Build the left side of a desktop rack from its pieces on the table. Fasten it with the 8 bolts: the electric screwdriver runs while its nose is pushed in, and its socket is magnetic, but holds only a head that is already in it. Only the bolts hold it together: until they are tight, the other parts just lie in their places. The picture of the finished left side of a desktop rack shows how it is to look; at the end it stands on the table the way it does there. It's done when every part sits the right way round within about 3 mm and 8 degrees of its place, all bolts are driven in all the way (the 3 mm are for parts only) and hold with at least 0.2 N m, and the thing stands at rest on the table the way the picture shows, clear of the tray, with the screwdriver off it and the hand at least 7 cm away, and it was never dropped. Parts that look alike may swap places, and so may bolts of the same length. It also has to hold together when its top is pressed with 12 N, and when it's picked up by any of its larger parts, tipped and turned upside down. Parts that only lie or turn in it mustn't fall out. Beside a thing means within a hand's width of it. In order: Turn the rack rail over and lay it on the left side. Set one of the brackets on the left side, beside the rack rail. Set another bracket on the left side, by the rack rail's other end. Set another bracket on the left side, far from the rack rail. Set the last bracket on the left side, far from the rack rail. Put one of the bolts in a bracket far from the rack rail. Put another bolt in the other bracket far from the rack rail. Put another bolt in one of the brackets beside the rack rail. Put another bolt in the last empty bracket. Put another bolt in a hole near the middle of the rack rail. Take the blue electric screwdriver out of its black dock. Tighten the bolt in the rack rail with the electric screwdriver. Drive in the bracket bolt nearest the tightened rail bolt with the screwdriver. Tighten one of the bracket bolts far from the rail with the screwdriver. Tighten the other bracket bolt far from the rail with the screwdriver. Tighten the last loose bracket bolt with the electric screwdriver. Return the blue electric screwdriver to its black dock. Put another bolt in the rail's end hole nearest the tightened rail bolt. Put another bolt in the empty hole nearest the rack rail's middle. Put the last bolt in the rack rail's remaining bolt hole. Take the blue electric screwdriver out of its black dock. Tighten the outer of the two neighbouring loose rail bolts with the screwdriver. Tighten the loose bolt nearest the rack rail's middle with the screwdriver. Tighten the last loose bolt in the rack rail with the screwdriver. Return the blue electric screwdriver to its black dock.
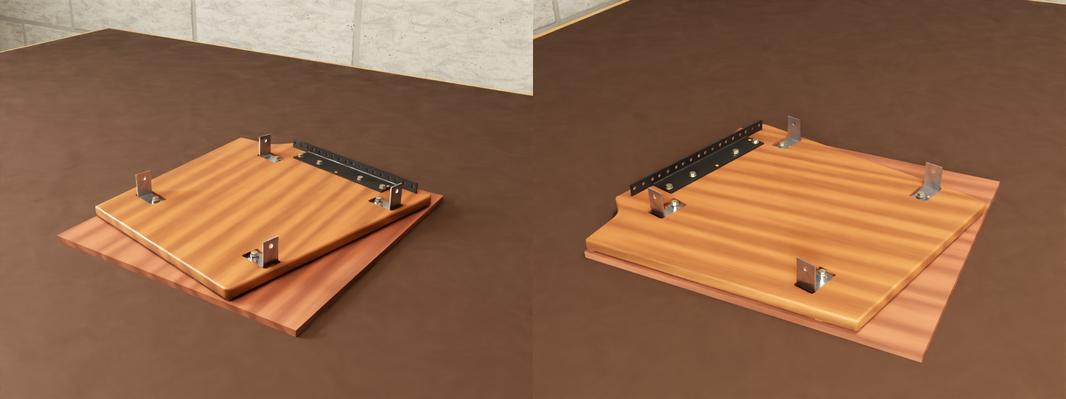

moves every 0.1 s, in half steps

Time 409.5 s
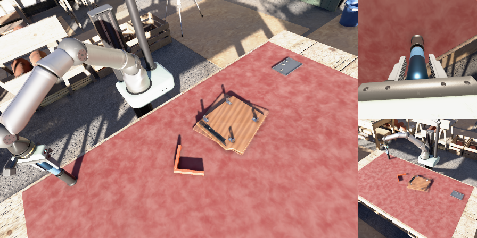C551 R345667333499600497400498492046e386590413

R500502498500500500460
R500500498500500500460
hold
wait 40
R500496500
R498480500
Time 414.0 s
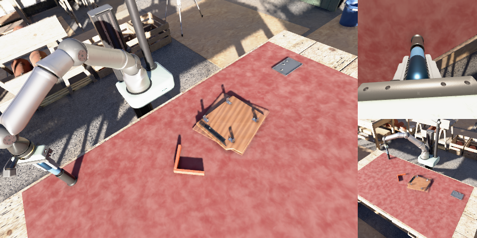C551 R345667333499600497400498492032e386590413

R498456498
R498428500
R502414500
R508406503
R521414507
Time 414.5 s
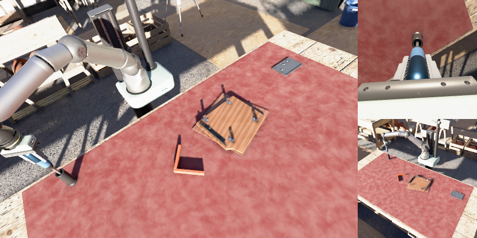C551 R346648333499600497400498492032e387588415

R549440518
R576470527500498500500
R590492529500496500500
R590502529500496500500
R590506529
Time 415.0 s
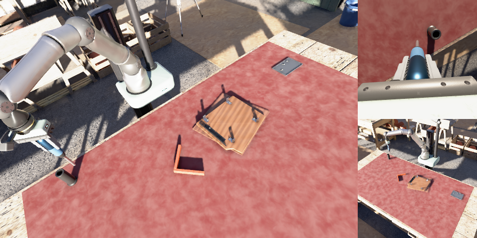C551 R365641340498600496401498490032e398576426

R590506529500498500500
R592504527500496500500
R594504526
R596506528502498500500
R594508528502496500500
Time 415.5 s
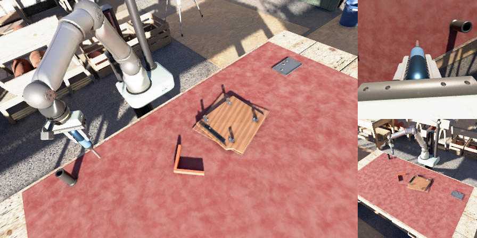C551 R391643348498600497401498487032e407569437

R592508529
R595506530500498498500
R595508530500496498500
R590510529
R592510525500498500500
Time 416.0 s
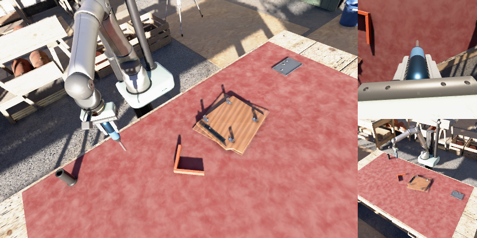C551 R417646356499600497401498484032e414565445

R594508524500498500500
R596506526500496500500
R597506530
R595508530500498500500
R591512531502496500500
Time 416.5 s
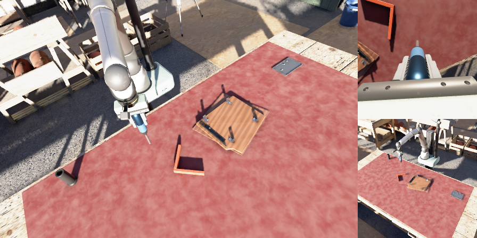C551 R443649363499600496402498482032e419564449

R590514529
R594514528500498498500
R596512528500496498500
R594508528
R592508529500498500500
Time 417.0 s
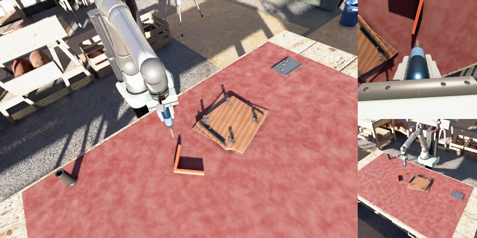C551 R469653371499600497402499479032e426566448

R592506529500496500500
R592506527
R594506526500498500500
R592504527500498500500
R586504525500496498500
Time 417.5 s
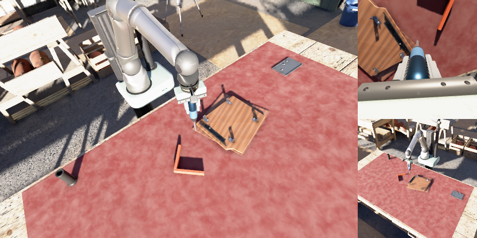C551 R495655379499600497403498477032e436570445

R576506525
R563506522500498500500
R542504515
R523504507
R510502503
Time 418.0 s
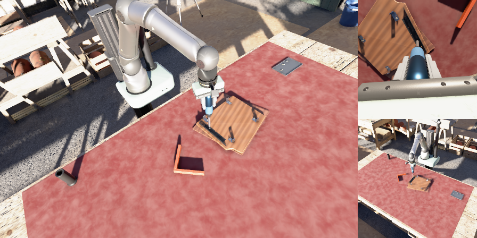C551 R510657384499600497403498475032e444573443

R506502499e497502492
hold
hold
hold
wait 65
R500500502
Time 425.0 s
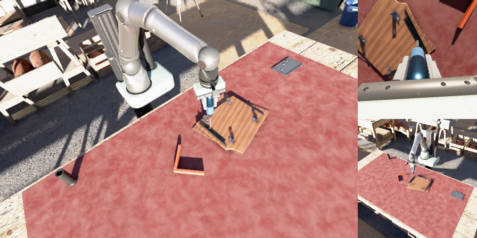C551 R510657384499600497403499475032e443573442

R507506509497500506500
R512510515494500513500
R512512517494500513500
R508510513495500511500
R505508507
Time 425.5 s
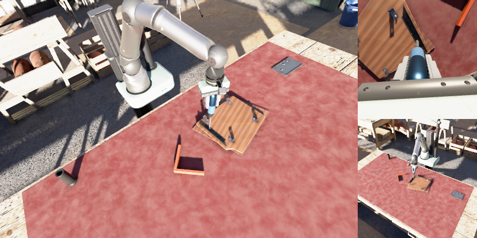C551 R513660387490599493404488475032e448575443

R502506502
R500502500
hold
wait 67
R500500500
hold
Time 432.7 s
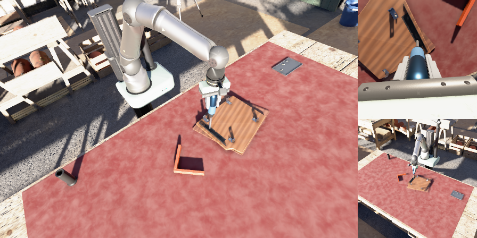C551 R513661387490599493404488475032e449575443

R500502500
R500502500
R500502500
hold
R498500500
